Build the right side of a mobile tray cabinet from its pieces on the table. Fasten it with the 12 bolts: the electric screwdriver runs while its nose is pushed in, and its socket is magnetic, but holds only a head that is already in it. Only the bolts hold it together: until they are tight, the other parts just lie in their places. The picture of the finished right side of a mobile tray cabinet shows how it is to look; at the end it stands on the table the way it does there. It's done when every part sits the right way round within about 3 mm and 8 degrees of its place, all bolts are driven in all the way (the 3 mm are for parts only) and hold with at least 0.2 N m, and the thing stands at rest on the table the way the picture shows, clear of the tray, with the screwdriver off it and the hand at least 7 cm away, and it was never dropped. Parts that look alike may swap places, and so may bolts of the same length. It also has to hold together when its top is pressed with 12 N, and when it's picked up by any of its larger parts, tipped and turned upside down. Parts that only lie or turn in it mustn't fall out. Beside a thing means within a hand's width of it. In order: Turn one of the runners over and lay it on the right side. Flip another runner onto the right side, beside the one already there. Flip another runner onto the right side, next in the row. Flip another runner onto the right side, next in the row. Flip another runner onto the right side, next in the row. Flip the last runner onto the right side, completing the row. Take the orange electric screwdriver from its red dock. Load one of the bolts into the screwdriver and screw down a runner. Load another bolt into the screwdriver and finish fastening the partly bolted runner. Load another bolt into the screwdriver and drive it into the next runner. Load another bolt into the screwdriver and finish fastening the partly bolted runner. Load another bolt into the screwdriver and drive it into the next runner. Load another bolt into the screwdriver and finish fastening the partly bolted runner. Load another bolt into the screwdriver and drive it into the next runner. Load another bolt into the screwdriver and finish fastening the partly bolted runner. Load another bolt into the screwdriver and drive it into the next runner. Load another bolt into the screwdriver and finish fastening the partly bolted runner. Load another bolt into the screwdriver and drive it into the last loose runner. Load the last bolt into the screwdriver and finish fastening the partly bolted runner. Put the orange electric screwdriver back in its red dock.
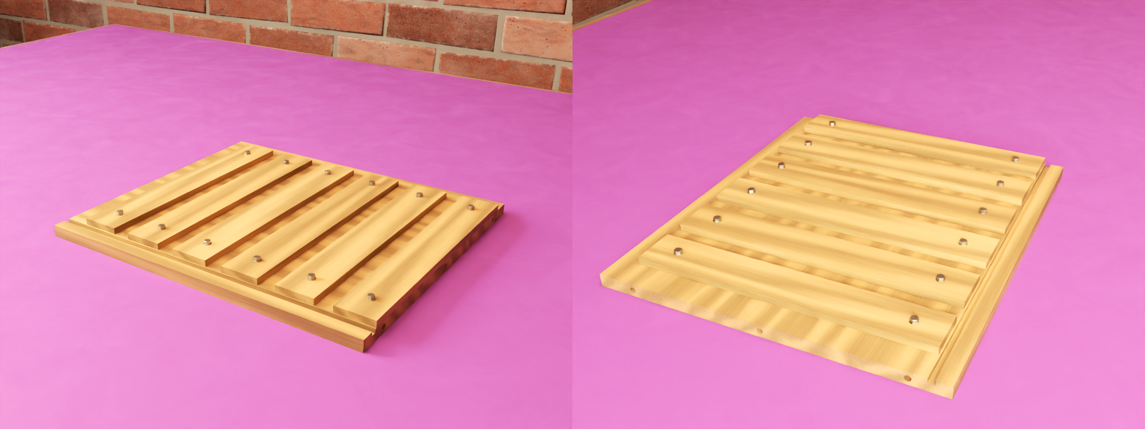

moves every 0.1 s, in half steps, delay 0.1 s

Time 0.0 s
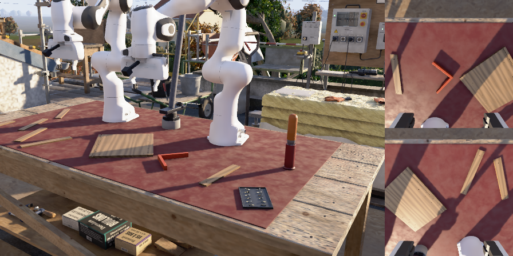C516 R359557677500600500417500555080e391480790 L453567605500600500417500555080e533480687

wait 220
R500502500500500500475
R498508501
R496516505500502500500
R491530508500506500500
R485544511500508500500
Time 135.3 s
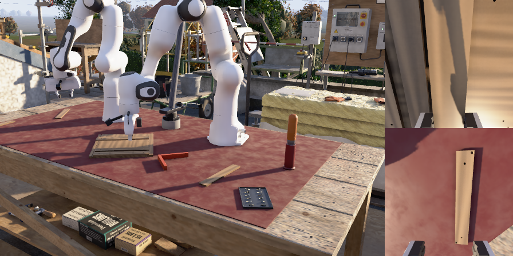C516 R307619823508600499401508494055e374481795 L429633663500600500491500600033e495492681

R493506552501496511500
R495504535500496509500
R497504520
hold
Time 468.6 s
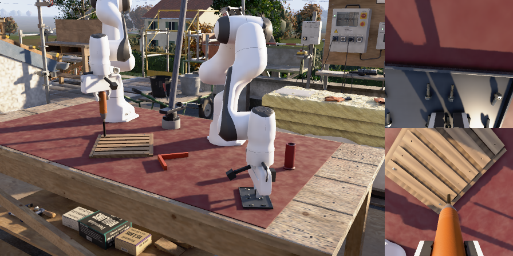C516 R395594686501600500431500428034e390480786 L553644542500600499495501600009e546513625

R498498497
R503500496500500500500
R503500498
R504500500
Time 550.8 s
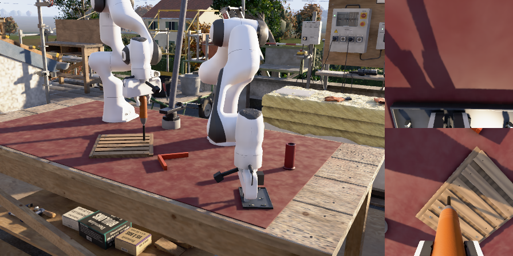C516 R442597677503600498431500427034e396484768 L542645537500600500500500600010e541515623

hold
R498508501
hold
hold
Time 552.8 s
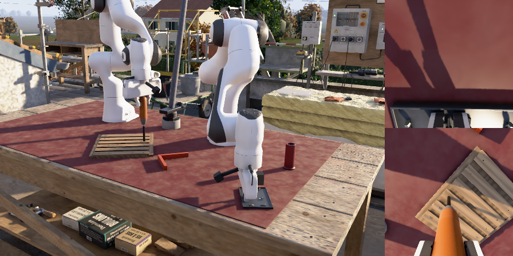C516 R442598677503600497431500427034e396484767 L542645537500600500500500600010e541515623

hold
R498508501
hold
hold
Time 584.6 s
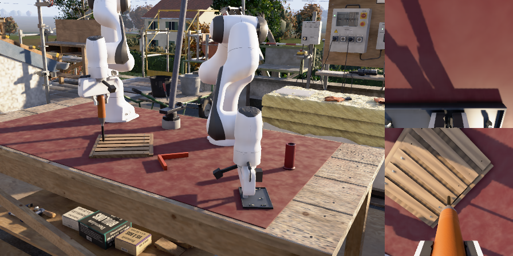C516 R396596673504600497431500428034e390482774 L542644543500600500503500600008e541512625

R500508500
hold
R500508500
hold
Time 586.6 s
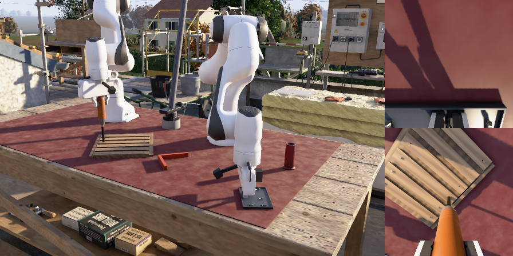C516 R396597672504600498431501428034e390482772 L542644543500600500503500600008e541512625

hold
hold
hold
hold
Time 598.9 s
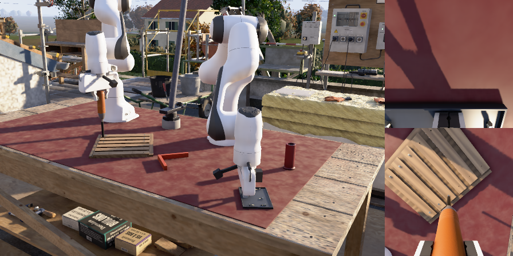C516 R396590672504600497439500421034e391481777 L542644543500600500503500600002e541512625

R525484479500502500500 L498482501500498500500
R538476470 L492476507501494502500
R548470464500502500500 L485472513505490504500
R560464455500502500500 L474470524511482508500
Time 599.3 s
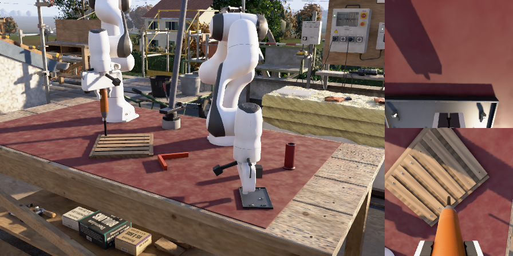C516 R401587668504600497438500421034e391482775 L541641543499600500501500600002e541510627

R566460449500504500500 L464472534515474510500
R569458447499504498500 L452474545518464511500
R569458447497504499500 L442478556523456512500
R569460447 L432482563528452514500
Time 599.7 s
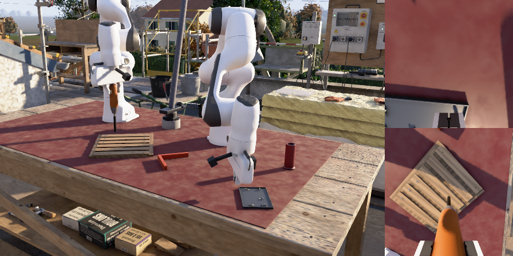C516 R415580658504600497436500423034e391483768 L534635550492599508481491598002e540504632

R567460448499502498500 L432484566531450515500
R564460450499504498500 L432484566533452514500
R566460449 L433484565534454511500
R566462449500504500500 L433484565536456507500
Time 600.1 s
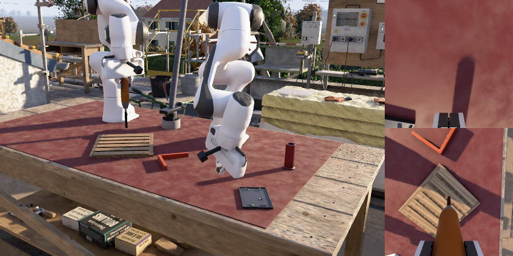C516 R429571647504600497434500425034e391486758 L520631564477594523450468581002e538500637

R562466451500504500500 L431484564541454507500
R553472456 L428484568542454506500
R546480463497502499500 L431482569543456503500
R533488472 L430480567544458501500
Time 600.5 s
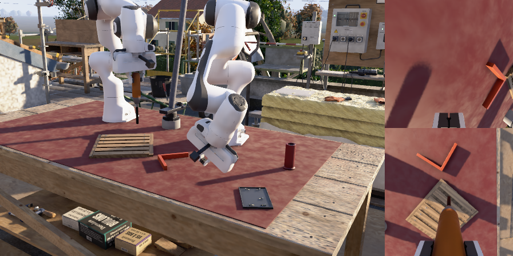C516 R442564637503600497432500426034e393492747 L505628578462584538429447547002e535497640

R524494482 L428482568548460500500
R515498489 L426482569550462499500
R507502496 L429482570551464497500
L432482566550468495500
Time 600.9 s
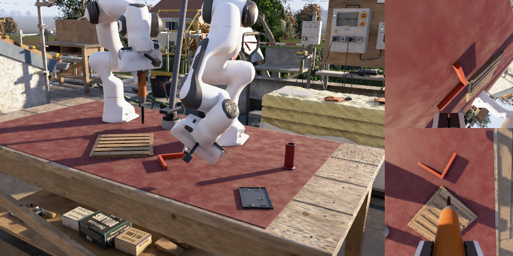C516 R447563632504600496432500427034e395495743 L490624592449569550421439504002e533496642

L435484564550472495500e495504496
L434484562552474494500
R500498500500502500500 L433482565555474492500
L430482567557476491500
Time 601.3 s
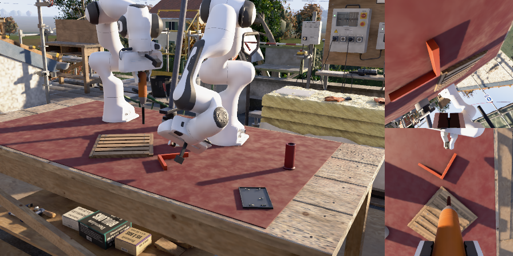C516 R448563632504600496432500427034e395495743 L476620606439551560422449464002e531496642

R500498500 L430484567556478489500
L433486565554482490500
L436486561550486490500
L444490552542488493500
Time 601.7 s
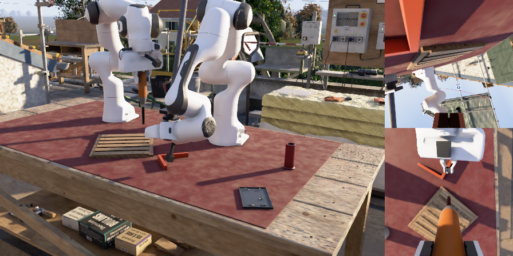C516 R448564632504600496431500428034e395495742 L461616620432530567427476436002e528498640

L452492545531492494500
L465496536523494496500
L472498527515496498500
L480502518509498500500
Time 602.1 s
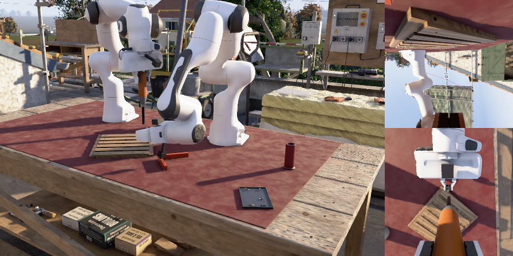C516 R448563632504600496431500428034e395495742 L451615630429517568431497428002e525500638

L488502511
hold
L498500501
hold
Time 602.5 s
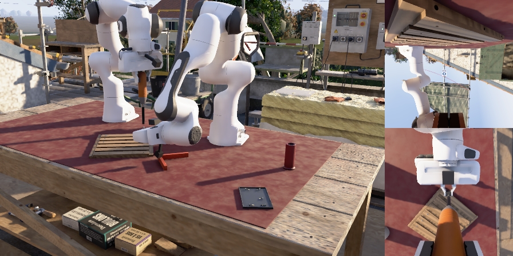C516 R448563632504600496431500428034e395495742 L448615633428515568431500427002e523501638

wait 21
R500500500
R500502500
R500506500
R498512501
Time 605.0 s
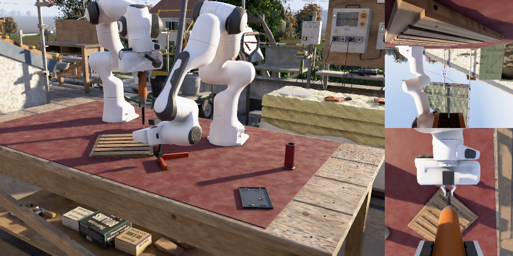C516 R448564632504600496431500428034e395495742 L448615633428515568431500427002e523501638

R498514501 L500498500
R498512501
R500508500
R500510500
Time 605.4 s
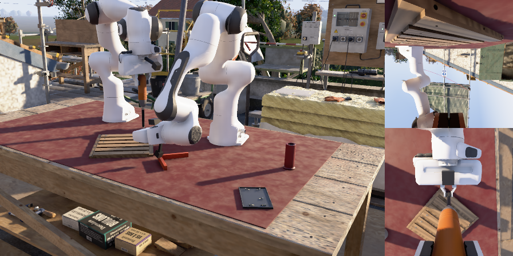C516 R447566632504600496431500428034e395496742 L448615633428515568431500427002e523500638

R500514500
R501516502
R501516502
R500516500
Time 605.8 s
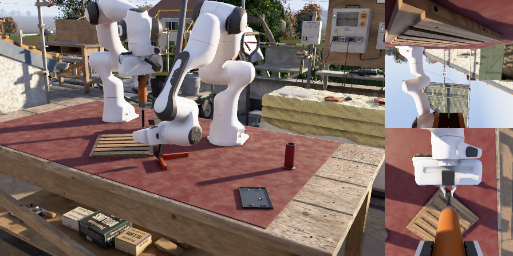C516 R448568632504600496431500428034e395496742 L448615632428515568431500427002e523501638

hold
hold
R500506500500492500500
R500502500500476500500
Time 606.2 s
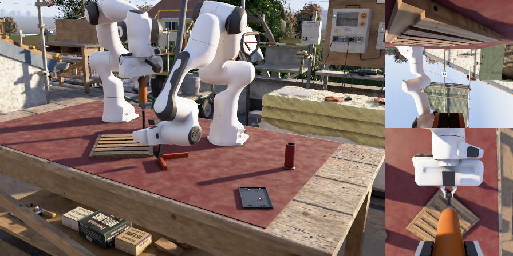C516 R448569632504600496431500427034e395496742 L448615633428515568431500427002e523501638

R500498500500474500500
hold
hold
R500504500500500500500
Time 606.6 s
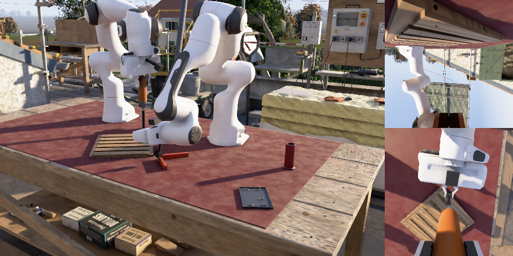C516 R448568632505600497442500419034e394496741 L448615633428515568431500427001e523501638

hold
hold
hold
hold
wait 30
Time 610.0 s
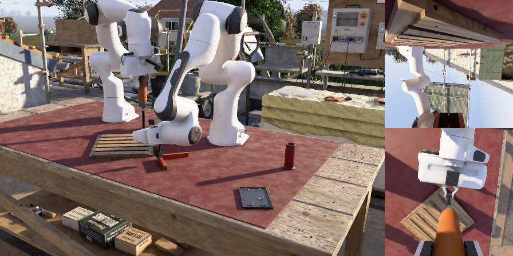C516 R448568632505600497442500419034e394496741 L448615633428515568431500427001e523501638

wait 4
L500500500500500500515
L500500500500500500508
hold
hold
R500500500
R500490500 L503498498
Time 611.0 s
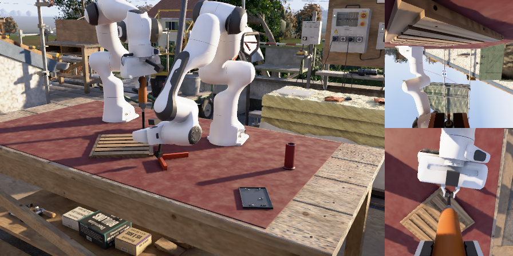C516 R448569632504600497442500419034e394496741 L448615633428515568431500427009e523501638

R500478500 L506498494500500500497
R498476501 L512498489500500500508
R498480501 L518498483
R493494504 L528498473494502501500
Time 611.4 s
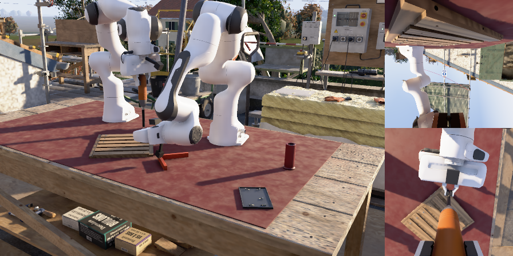C516 R448566632505600497442500419034e394496742 L449614631428515568431500427003e524500638

R484498509500502500500 L537498463486502503507
R472502516 L545500458480504505500
R462506522500502500500 L552504454473506506500
R448514529500504500500 L558508449464510506500
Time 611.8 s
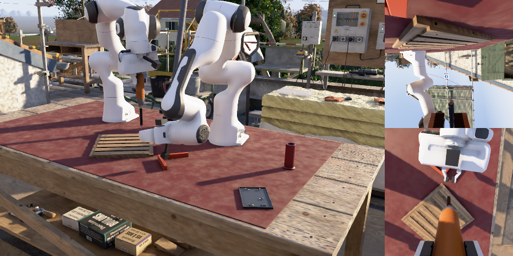C516 R444565634505600497441500419034e393494744 L456614624429519568430492429010e527499638

R436520534500506500500 L563510441457512508500
R428524538500506500500 L566512438451516511500
R424528540503506501500 L566516438447518512500
R421530542501506502500 L566516438446522510500
